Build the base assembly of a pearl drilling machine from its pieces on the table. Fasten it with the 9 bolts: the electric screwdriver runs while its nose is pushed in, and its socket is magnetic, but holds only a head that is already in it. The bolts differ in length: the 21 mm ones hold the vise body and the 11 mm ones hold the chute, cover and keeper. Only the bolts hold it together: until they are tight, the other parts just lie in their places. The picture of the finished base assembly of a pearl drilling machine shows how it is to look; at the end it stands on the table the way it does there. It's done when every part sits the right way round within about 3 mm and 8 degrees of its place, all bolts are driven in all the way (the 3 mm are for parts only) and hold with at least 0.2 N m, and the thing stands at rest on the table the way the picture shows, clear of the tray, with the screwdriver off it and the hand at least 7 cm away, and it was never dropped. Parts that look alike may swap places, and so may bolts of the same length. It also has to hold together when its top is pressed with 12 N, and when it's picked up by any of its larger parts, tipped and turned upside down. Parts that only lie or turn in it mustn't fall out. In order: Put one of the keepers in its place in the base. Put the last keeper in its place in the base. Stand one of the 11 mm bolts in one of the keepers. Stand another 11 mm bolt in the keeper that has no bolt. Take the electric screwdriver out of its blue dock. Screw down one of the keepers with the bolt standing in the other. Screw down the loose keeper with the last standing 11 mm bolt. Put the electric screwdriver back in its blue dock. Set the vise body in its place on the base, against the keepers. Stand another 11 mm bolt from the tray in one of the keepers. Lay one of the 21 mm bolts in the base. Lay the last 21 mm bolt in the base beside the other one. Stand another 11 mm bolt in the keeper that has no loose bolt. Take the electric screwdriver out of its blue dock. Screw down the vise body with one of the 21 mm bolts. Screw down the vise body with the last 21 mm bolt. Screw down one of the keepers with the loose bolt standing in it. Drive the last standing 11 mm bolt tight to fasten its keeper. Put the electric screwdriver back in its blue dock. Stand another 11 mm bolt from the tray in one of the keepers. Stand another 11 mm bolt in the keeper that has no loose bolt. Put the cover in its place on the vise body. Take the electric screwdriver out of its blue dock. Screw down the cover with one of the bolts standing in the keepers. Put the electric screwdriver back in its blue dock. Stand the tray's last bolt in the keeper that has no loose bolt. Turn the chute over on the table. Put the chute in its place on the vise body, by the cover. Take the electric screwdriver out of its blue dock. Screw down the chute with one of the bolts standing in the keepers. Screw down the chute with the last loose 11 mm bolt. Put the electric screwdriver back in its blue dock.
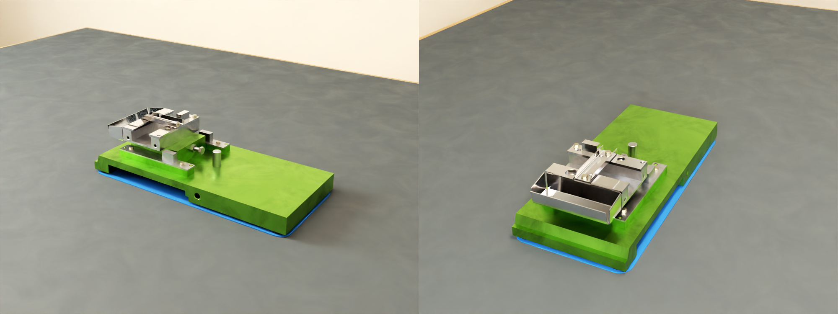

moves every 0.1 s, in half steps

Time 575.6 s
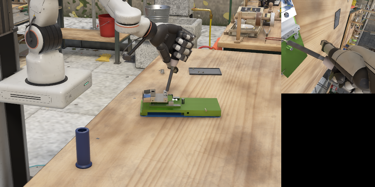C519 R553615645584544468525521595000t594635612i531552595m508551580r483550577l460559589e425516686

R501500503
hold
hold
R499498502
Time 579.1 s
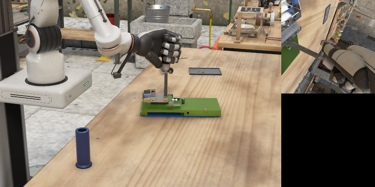C519 R545613640592527473528502596000t594635612i531551594m508551580r483550577l460559588e427518679

R497508501
R497510501
R497506501l500500499
hold
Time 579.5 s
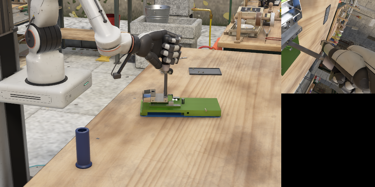C519 R545614640592528473528502596000t594635612i531551594m508551580r483550577l460558588e427518679

R497504501
R497506501
hold
hold
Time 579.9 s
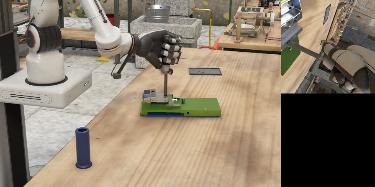C519 R545614640592528473528502596000t594635613i531551594m508551580r483550577l460558588e427518679

R497506501
hold
hold
R497506503
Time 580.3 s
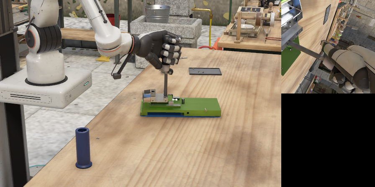C519 R545614640592528473528502596000t594635613i531551594m508551580r483550577l460558588e427518679

hold
hold
R497506501
hold
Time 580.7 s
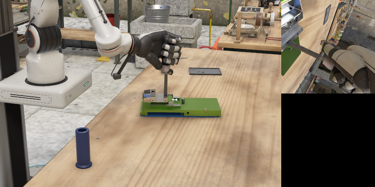C519 R545615640592528473528502596000t594635613i531551594m508551580r483550577l460558588e427518679

R497506501
hold
hold
R497506503
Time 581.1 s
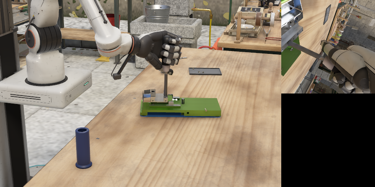C519 R545615640592528473528502596000t594635613i531551594m508551580r483550577l460558588e427518679

R497508503
hold
R497506501
hold
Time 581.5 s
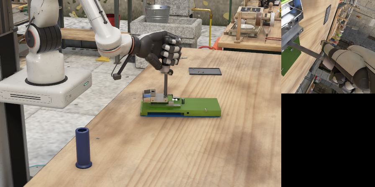C519 R545615640592528473528502596000t594635613i531551594m508551580r483550577l460558588e427518679

hold
hold
R497508503
hold
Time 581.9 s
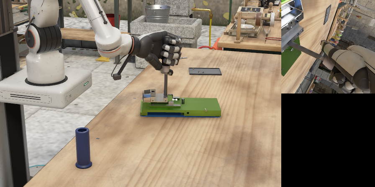C519 R545615640592528473528502596000t594635613i531551594m508551580r483550577l460558588e428518678

hold
R497506501
hold
hold
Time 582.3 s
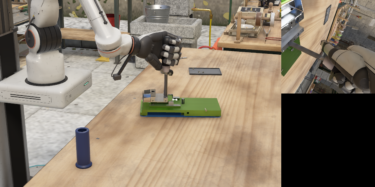C519 R545615640592528473528502596000t594635613i531551594m508551580r483550577l460558588e428518678

hold
R497508503
hold
hold
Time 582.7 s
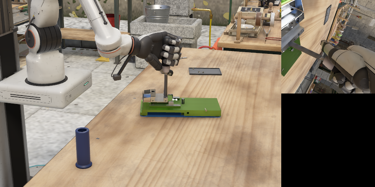C519 R545616640592528473528502596000t594635613i531551594m508551580r483550577l460558588e428518678

R497506501
hold
R497508501
hold
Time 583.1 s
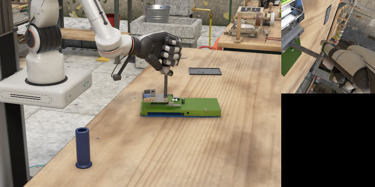C519 R545616640592528473528502596000t594635613i531551594m508551580r483550577l460558588e428518678

hold
hold
hold
hold
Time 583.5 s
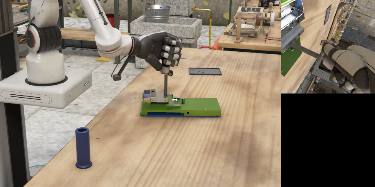C519 R545616640592528473528502596000t594635613i531551594m508551580r483550577l460558588e428518678

hold
R497508501r500501497l500500498
hold
hold
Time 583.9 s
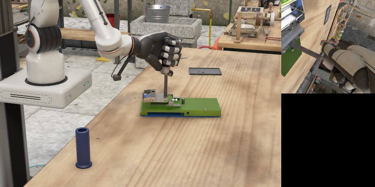C519 R545616640592528473528502596000t594635613i531551594m508551580r483550577l460558588e428519678

hold
hold
hold
hold
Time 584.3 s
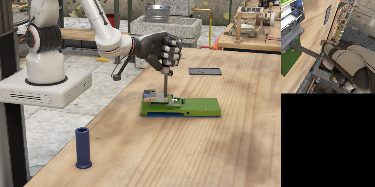C519 R545616640592528473528502596000t594635613i531551594m508551580r483550577l460558588e428518678

hold
hold
hold
hold
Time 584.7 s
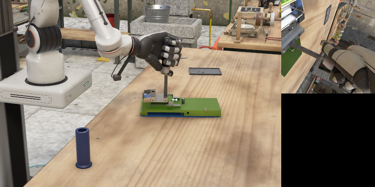C519 R545616640592528473528502596000t594635613i531551594m508551580r483550577l460558588e428518678

hold
hold
hold
R497496503
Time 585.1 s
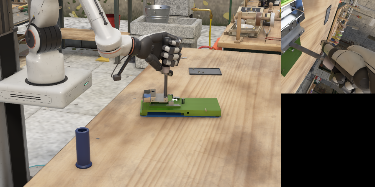C519 R545616640592528473528502596000t594635613i531551594m508551580r483550577l460558588e428518678

R497484503
R497480503
R497474501
hold
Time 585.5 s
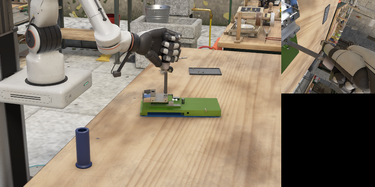C519 R545612641592527473528502596000t594635613i531551594m508551580r483550577l460558588e426518680

R498492499
hold
hold
hold
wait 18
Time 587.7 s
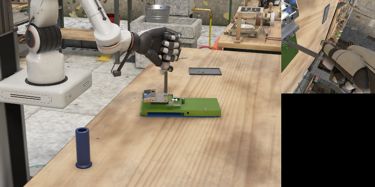C519 R545611641592527473528502596000t594635613i531551594m508551580r483550577l460558588e426517680

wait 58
R503496499499502502500
R514486493498510506500
R525480487496520509500
R531486483496528514500
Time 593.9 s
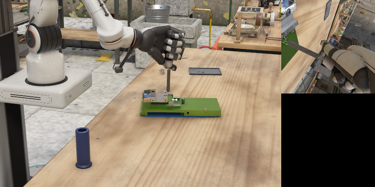C519 R548610638589529465535505594000t594635613i531551594m508551580r483550577l460558588e424517683

R530496480497534516500
R526500480497534516500
R524500480499534517500
R523500475499534517500
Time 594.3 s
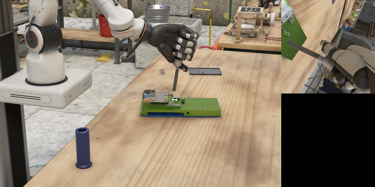C519 R554611632574537444556512582000t594635613i531551594m508551580r483550577l460558588e422516688

R524502473499534517500
R524506473501534518500
R522508473503532519500
R520508474504532517500
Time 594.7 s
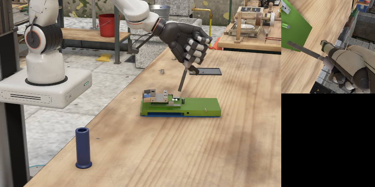C519 R559613625553546428572520566000t594635613i531551594m508550580r483550576l460558588e426516689

R517508475504534517500
R515506474502532516500
R513506473503532514500
R509508473506532516500
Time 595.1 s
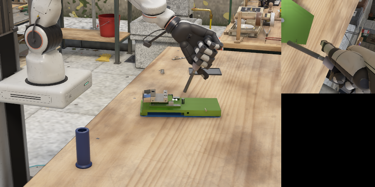C519 R561615617528552419584528547000t594635613i531551594m508550580r483550576l460558588e434518687

R504510476508532516500
R504512476506532516500
R503512473507532514500
R501512472507534514500
